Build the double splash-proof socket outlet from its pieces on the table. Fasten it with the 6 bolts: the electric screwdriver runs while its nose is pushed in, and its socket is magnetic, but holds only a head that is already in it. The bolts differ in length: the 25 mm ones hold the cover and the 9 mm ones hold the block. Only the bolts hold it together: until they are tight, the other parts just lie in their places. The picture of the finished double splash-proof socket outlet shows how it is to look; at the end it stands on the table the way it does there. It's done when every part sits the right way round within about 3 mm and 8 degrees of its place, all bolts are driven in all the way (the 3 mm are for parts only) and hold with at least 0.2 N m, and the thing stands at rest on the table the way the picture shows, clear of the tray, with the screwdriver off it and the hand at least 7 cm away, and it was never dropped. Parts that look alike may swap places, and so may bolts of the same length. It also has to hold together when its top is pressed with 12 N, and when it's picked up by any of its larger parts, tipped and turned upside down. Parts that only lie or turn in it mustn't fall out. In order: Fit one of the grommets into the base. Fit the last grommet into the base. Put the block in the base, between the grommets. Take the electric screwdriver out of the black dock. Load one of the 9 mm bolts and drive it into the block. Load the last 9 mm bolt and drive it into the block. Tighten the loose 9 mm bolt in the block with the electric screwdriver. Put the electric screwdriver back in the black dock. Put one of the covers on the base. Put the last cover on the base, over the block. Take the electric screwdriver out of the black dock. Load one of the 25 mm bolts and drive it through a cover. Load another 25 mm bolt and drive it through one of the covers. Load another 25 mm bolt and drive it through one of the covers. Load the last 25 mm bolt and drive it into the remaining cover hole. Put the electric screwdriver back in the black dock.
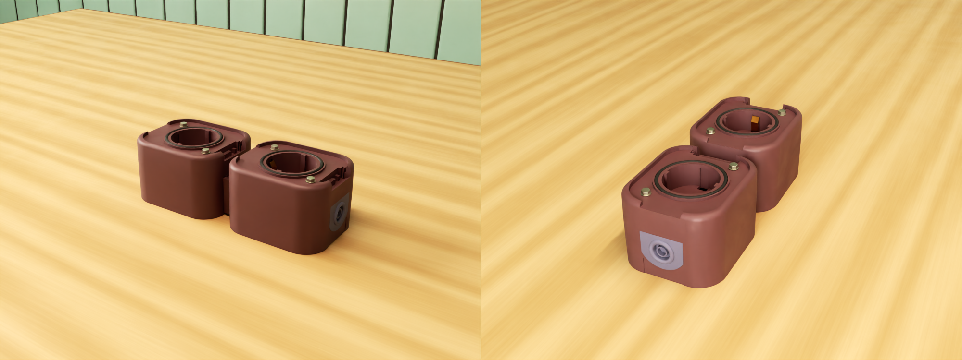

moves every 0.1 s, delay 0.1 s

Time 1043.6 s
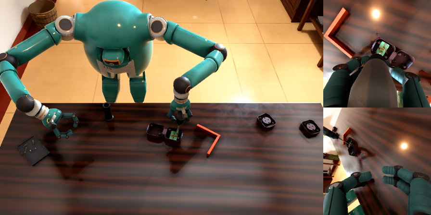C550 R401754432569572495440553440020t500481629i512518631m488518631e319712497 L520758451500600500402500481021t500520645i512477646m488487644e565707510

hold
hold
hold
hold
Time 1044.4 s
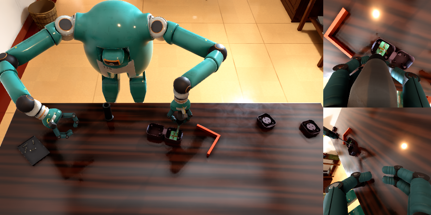C550 R401754432569572495440553440020t500481629i512518631m488518631e319712497 L520758451500600500402500481021t500520645i512477646m488487645e565707510

hold
hold
hold
hold
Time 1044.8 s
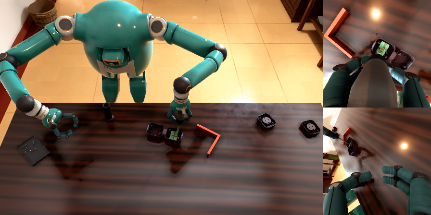C550 R401754432569572495440553440020t500481629i512518631m488518631e319712497 L520758451500600500402500481021t500520645i512477646m488487645e565707510

hold
hold
hold
Lm500505498
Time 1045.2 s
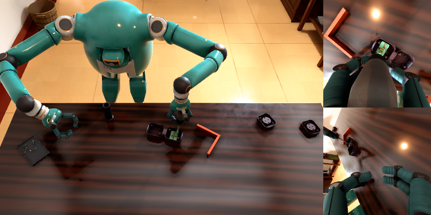C550 R401754432569572495440553440020t500481629i512518631m488518631e319712497 L520758451500600500402500481021t500520645i512477646m488487645e565707510

hold
hold
hold
hold
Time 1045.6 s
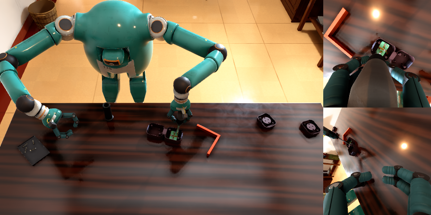C550 R401754432569572495440553440020t500481629i512518631m488518631e319712497 L520758451500600500402500481021t500520645i512477646m488487644e565707510

hold
hold
hold
hold
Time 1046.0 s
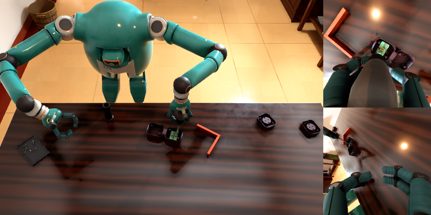C550 R401754432569572495440553440020t500481629i512518631m488518631e319712497 L520758451500600500402500481021t500520645i512477646m488487644e565707510

hold
hold
hold
hold
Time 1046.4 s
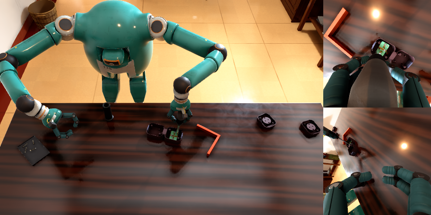C550 R401754432569572495440553440020t500481629i512518631m488518631e319712497 L520758451500600500402500481021t500520645i512477646m488487644e565707510

hold
hold
hold
Lt500485495
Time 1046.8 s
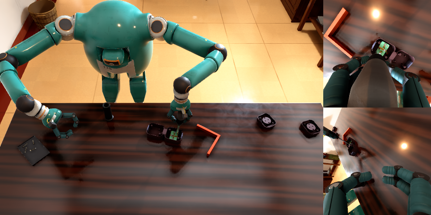C550 R401754432569572495440553440020t500481629i512518631m488518631e319712497 L520758451500600500402500481021t500520645i512477646m488487644e565707510

Lm500504499
hold
Lt500484494
hold
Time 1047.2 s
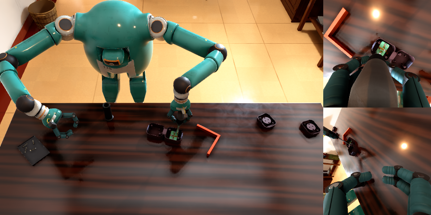C550 R401754432569572495440553440020t500481629i512518631m488518631e319712497 L520758451500600500402500481021t500520645i512477646m488487645e565707510

hold
hold
hold
hold
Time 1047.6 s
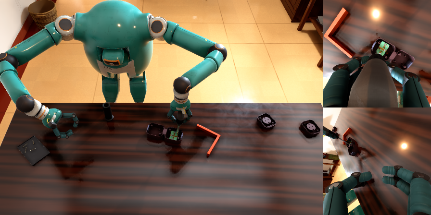C550 R401754432569572495440553440020t500481629i512518631m488518631e319712497 L520758451500600500402500481021t500520645i512477646m488487645e565707510

hold
hold
hold
hold
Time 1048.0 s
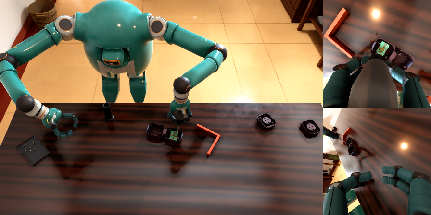C550 R401754432569572495440553440020t500481629i512518631m488518631e319712497 L520758451500600500402500481021t500520645i512477646m488487645e565707510

hold
hold
hold
hold
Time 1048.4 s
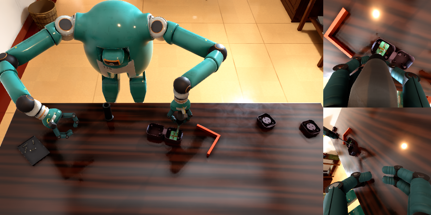C550 R401754432569572495440553440020t500481629i512518631m488518631e319712497 L520758451500600500402500481021t500520645i512477646m488487645e565707510

hold
hold
hold
hold
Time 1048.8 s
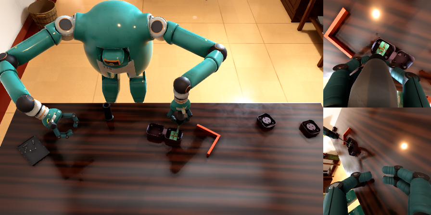C550 R401754432569572495440553440020t500481629i512518631m488518631e319712497 L520758451500600500402500481021t500520645i512477646m488487645e565707510

hold
hold
hold
hold
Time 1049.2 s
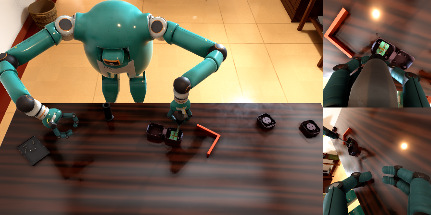C550 R401754432569572495440553440020t500481629i512518631m488518631e319712497 L520758451500600500402500481021t500520645i512477646m488487645e565707510

hold
hold
hold
hold
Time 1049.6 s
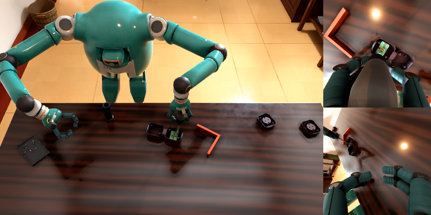C550 R401754432569572495440553440020t500481629i512518631m488518631e319712497 L520758451500600500402500481021t500520645i512477646m488487645e565707510

hold
hold
hold
hold
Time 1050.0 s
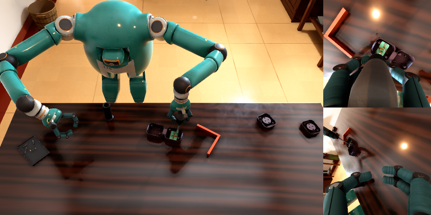C550 R401754432569572495440553440020t500481629i512518631m488518631e319712497 L520758451500600500402500481021t500520645i512477646m488487645e565707510

hold
hold
hold
hold
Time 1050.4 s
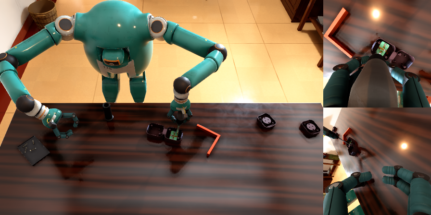C550 R401754432569572495440553440020t500481629i512518631m488518631e319712497 L520758451500600500402500481021t500520645i512477646m488487645e565707510

hold
hold
hold
hold
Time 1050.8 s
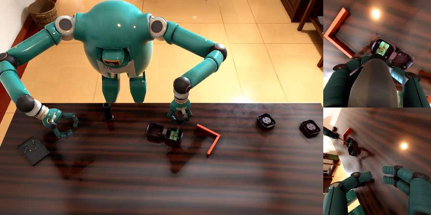C550 R401754432569572495440553440020t500481629i512518631m488518631e319712497 L520758451500600500402500481021t500520645i512477646m488487645e565707510

hold
hold
hold
hold
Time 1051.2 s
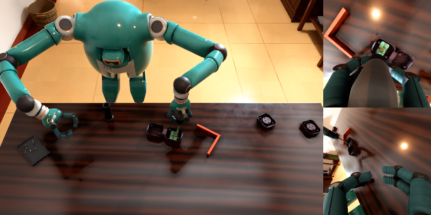C550 R401754432569572495440553440020t500481629i512518631m488518631e319712497 L520758451500600500402500481021t500520645i512477646m488487645e565707510

hold
hold
hold
hold
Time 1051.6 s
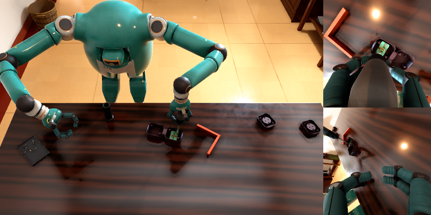C550 R401754432569572495440553440020t500481629i512518631m488518631e319712497 L520758451500600500402500481021t500520645i512477646m488487645e565707510

hold
hold
hold
hold
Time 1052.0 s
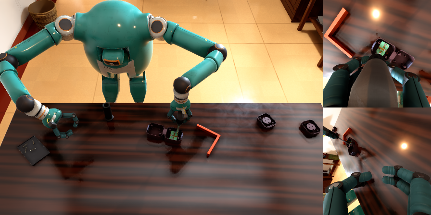C550 R401754432569572495440553440020t500481629i512518631m488518631e319712497 L520758451500600500402500481021t500520645i512477646m488487645e565707510

hold
hold
hold
hold
